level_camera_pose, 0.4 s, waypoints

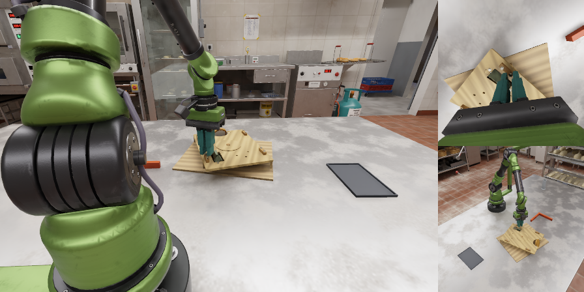R -38 255 518, 0 100 0, -93 0 37, 11. Camera 314, -1 43 90, 100 1 0
R490564380500600500407500537011

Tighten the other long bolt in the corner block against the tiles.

R489564379500600500403500475011
